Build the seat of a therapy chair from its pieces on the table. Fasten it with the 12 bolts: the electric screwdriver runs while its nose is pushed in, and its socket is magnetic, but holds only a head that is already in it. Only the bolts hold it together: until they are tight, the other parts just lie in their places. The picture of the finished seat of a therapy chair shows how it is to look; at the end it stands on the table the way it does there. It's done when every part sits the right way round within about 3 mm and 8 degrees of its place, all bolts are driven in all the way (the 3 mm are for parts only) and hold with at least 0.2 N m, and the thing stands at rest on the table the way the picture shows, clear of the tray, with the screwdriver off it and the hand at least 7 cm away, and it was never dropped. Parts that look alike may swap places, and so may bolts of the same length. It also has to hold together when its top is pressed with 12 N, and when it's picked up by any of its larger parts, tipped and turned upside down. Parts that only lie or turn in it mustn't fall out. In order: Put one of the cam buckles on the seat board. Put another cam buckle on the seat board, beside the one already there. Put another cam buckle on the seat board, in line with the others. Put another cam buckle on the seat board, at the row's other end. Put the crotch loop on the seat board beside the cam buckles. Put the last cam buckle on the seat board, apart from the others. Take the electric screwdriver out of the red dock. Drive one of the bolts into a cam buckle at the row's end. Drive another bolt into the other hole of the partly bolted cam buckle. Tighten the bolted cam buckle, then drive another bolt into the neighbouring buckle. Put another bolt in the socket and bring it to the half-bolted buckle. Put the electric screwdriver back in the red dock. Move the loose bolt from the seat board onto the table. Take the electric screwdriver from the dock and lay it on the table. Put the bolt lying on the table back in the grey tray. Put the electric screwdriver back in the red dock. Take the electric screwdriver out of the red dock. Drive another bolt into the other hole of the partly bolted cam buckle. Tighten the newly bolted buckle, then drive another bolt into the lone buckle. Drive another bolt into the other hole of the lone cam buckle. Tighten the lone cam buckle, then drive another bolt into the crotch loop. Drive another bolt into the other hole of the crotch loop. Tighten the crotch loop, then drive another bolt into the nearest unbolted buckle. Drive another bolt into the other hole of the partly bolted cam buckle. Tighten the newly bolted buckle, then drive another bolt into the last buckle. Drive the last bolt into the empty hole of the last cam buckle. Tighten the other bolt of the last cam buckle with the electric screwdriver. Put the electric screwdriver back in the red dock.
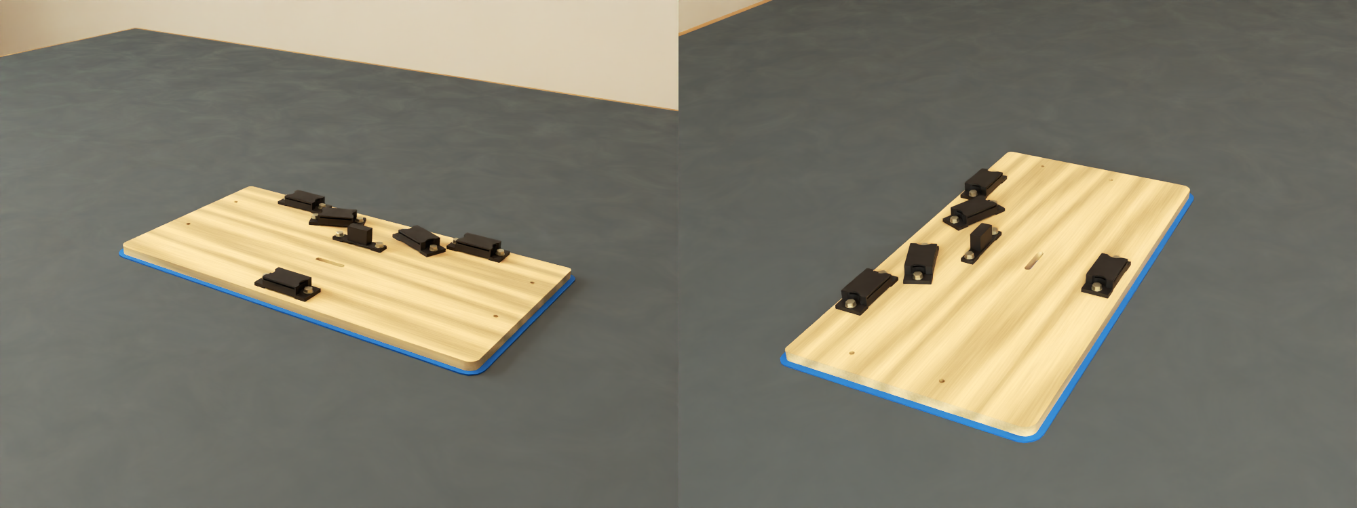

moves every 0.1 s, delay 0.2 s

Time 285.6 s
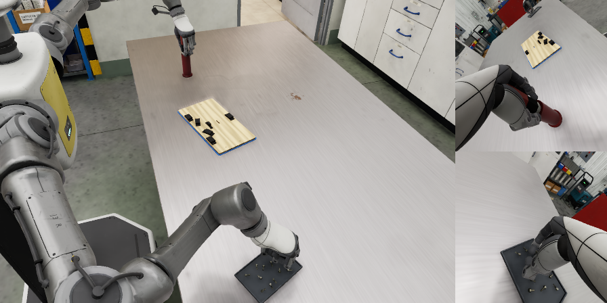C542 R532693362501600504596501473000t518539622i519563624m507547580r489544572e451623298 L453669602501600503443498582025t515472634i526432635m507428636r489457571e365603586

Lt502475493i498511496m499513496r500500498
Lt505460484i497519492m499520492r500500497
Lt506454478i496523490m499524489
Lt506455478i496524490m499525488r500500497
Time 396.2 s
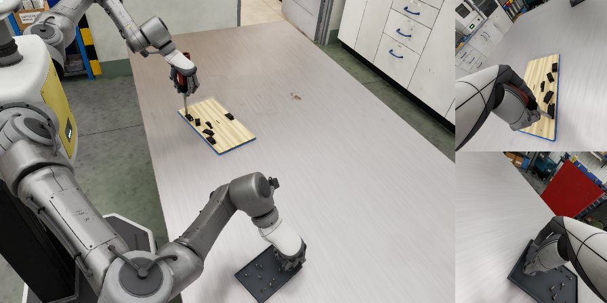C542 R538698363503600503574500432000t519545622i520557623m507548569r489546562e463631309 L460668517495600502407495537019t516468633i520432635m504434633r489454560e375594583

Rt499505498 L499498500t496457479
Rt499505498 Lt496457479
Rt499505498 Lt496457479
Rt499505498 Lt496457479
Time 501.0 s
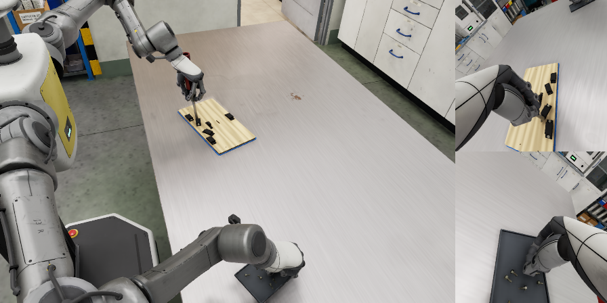C542 R533698355499600504597500525000t519545622i520557623m507548570r489546562e443620293 L466668508495600500408496538002t517460633i526453631m508430636r489453560e387595581

Rt498504498 L499502500t500461480
Rt498505499 Lt500461480
Rt498505499 Lt500461480
Rt498505498 Lt500461480
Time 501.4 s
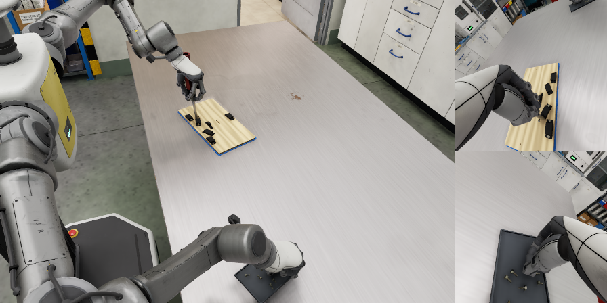C542 R533698355499600504597500525000t519545622i520557623m507548570r489546562e443620293 L466669508496600500408496538002t517460633i526453631m508430636r489453560e387595581

Rt498504498 Lt500461480
Rt498504498 Lt500461480
Rt498504498 Lt500461480
Rt498505499 Lt500461480
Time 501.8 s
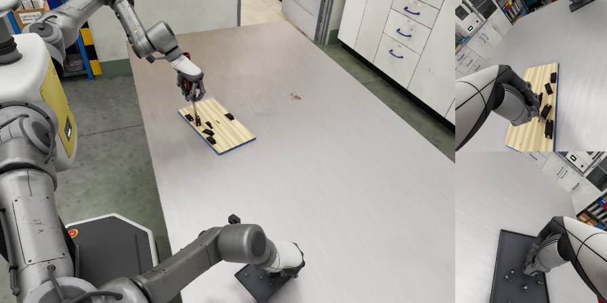C542 R533698355499600504597500525000t519545622i520557623m507548570r489546562e443620293 L466669508496600500408496538002t517460633i526453631m508430636r489453560e387595581

Rt498505499 Lt500461480
Rt498505498 L500501501t500461480
Rt498504498 Lt500461480m496530483
Rt498504498 Lt500461480
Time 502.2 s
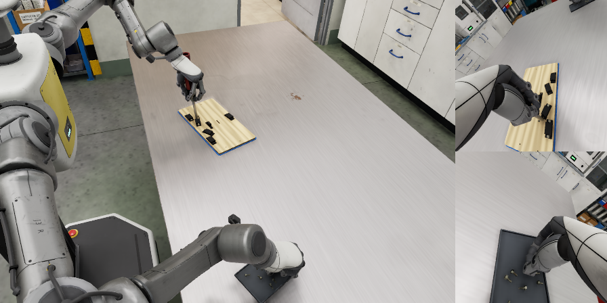C542 R533698355499600504597500525000t519545622i520557623m507548570r489546562e443620293 L466669508495600500408496538001t517460633i526453631m509431636r488453560e387596581

Rt498504498 Lt500461480
Rt498505498 Lt500461480
Rt498505499 Lt500462480
Rt498505499 Lt500462480
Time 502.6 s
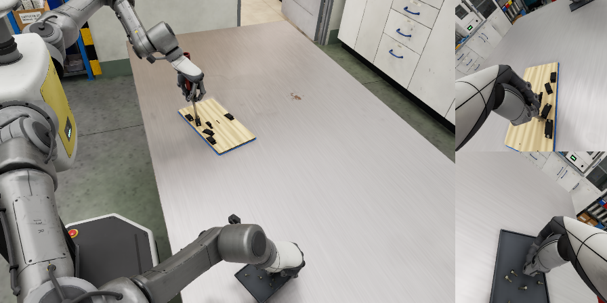C542 R533698355499600504597500525000t519545622i520557623m507548570r489546562e443620293 L466669508495600500408496538001t517460633i526453631m508431636r488453560e387596581

Rt498505498 Lt500462480
Rt498504498 Lt500461480m496531482
Rt498504498 Lt500461480
Rt498504498 L499497500t500461480
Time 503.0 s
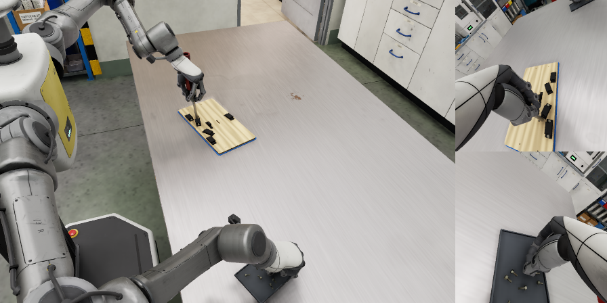C542 R533698355499600504597500525000t519545622i520557623m507548570r489546562e443620293 L466669508495600500408496538001t517460633i526453631m508431636r488453560e387596581

Rt498505499 L499494499t500461480
Rt498505499 L499494499t500461480
Rt498505498 L499495500t500461480
Rt498504498 Lt500461480
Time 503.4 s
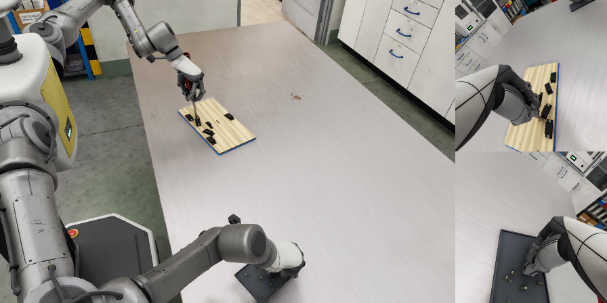C542 R533698355499600504597500525000t519545622i520557623m507548570r489546562e443620293 L466668508495600500408496538001t517460633i526453631m509432636r488453560e387595581

Rt498504498 Lt500461480
Rt498505499 Lt500461480
Rt498505499 Lt500461480
Rt498505498 Lt500461480
Rt498504498 Lt500461480
Rt498504498 Lt500461480
Rt498504498 Lt500461480
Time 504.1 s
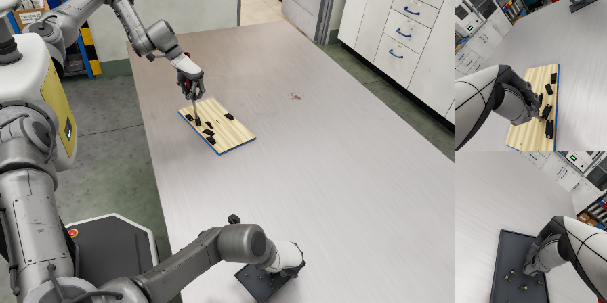C542 R533698355499600504597500525000t519545622i520557623m507548570r489546562e443620293 L466667508495600500408496538001t517460633i526453631m509432636r488453560e387595581

Rt498505498 L499499500t500461480
Rt498505499 L499500500t500461480
Rt498505499 L499502500t500461480
Rt498505498 L500503500t500461480
Rt498504498 L500502500t500461480
Rt498504498 L499501500t500461480
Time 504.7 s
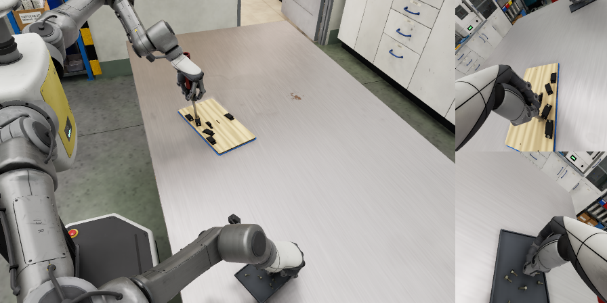C542 R533698355499600504597500525000t519545622i520557623m507548570r489546562e443620293 L466669508495600500408495538001t517460633i526453631m509432636r488453560e387595581

Rt498505498 L498500500t500461480
Rt498505498 Lt500461480
Rt498505499 L499500500t500461480
Rt498505499 Lt500461480
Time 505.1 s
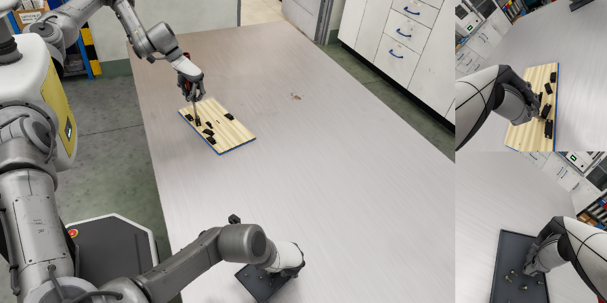C542 R533698355499600504597500525000t519545622i520557623m507548570r489546562e443620293 L466669508495600500408496538001t517460633i526453631m509432636r488453560e387596581

Rt498505498 Lt500461480
Rt498504498 Lt500461480
Rt498504498 Lt500461480
Rt498504498 Lt500461480
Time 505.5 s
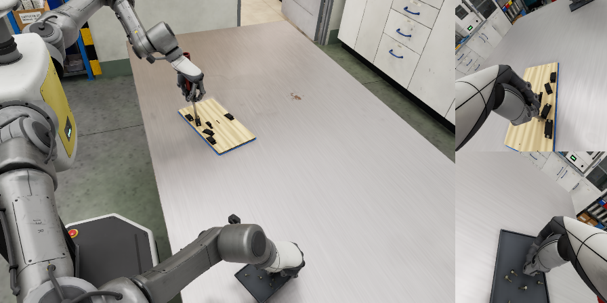C542 R533698355499600504597500525000t519545622i520557623m507548570r489546562e443620293 L466669508495600500408496538001t517460633i526453631m509432636r488453560e388596581

Rt498505499 L499499500t500461480
Rt498505499 L499496500t500461480
Rt498505498 L499494500t500461480
Rt498504498 L499494500t500461480
Rt498504498 L499496500t500461480
Rt498504498 Lt500461480
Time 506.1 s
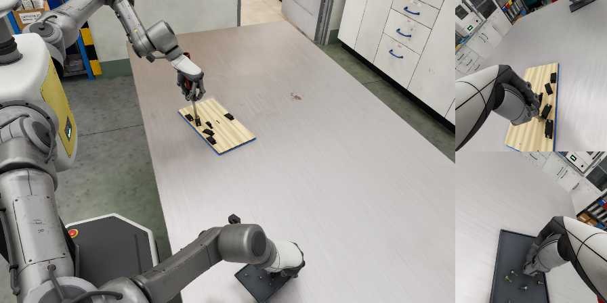C542 R533698355499600504597500525000t519545622i520557623m507548570r489546562e443620293 L466668508495600500408496538001t517460633i526453631m509432636r488453560e387595581

Rt498505499 Lt500461480
Rt498505499 Lt500461480
Rt498505498 Lt500461480
Rt498504498 Lt500461480
Rt498504498 Lt500461480
Rt498504498 Lt501461480
Rt498505499 Lt501461480
Rt498505499 L499499500t501461480e503497499
Rt498505498 L499501500t501462480
Rt498504498 L500502500t501462480m496531481
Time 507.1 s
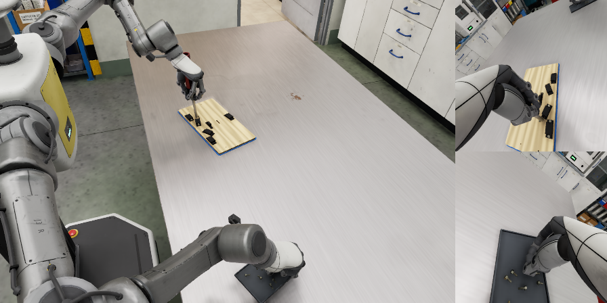C542 R533698355499600504597500525000t519545622i520557623m507548570r489546562e443620293 L466668508495600500408495538001t517460633i526453631m509432636r488453560e387594581

Rt498504498 L499503500t501462480
Rt498504498 L499502500t501462480
Rt498505499 L499501500t501462480i495509495
Rt498505499 L499501500t500462480m497531481
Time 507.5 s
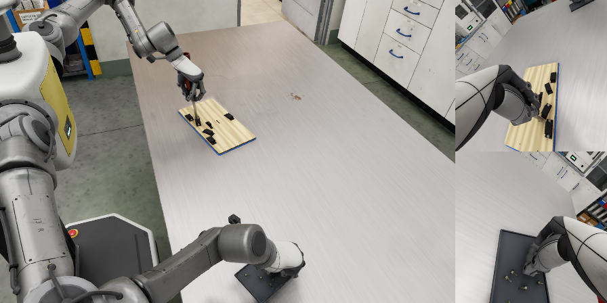C542 R533698355499600504597500525000t519545622i520557623m507548570r489546562e443620293 L466669508495600500408496538001t517460633i526453631m507432636r488453560e388595581

Rt498505499 Lt500462481
Rt498504498 Lt500462480i496511493
Rt498504498 Lt500462480i496512493
Rt498504498 Lt500462480
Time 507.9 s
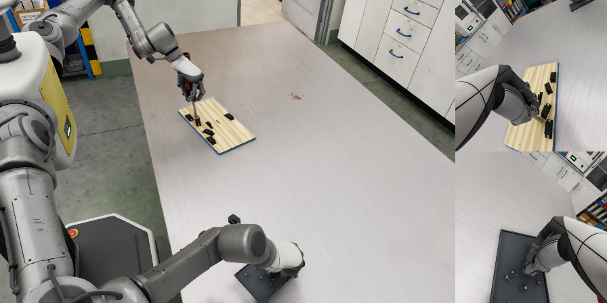C542 R533698355499600504597500525000t519545622i520557623m507548570r489546562e443620293 L466669508495600500408496538001t517459633i524452632m508433635r488453560e388595581

Rt498504498 Lt500462481m496529482
Rt498504499 Lt500462481
Rt498504499 Lt500462481
Rt498505499 Lt500462481
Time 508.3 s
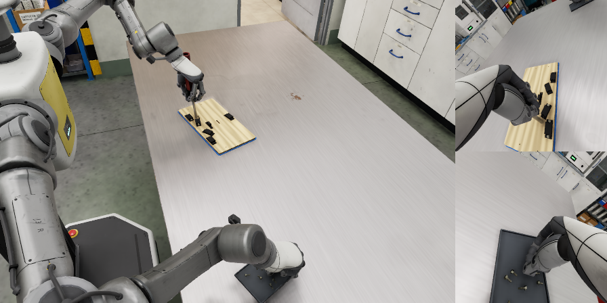C542 R533698355499600504597500525000t519545622i520557623m507548570r489546562e443620293 L466669508496600500408496538000t517459633i524452631m508434635r488453560e388595581

Rt498504498 Lt500462480
Rt498504498 Lt500462480
Rt498504498 Lt500462480
Rt498504499 Lt500462480
Rt498505499 Lt500462480
Rt498505499 L499498500t500462480
Rt498504498 L499495500t500462480
